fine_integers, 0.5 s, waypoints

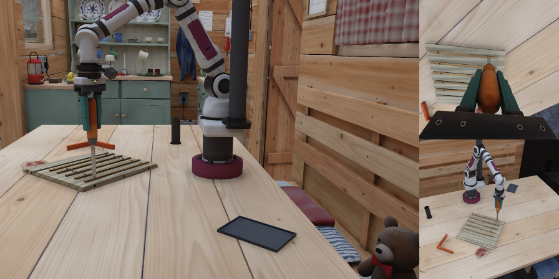R 383 108 939, 0 0 -100, 66 75 0, 30. Camera 188 1221 1149, -13 -97 -22, -99 12 2
38253,10793,93910,-11113,-29334,23,2984

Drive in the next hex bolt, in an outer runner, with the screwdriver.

38258,10794,93476,-11106,-29306,17,0
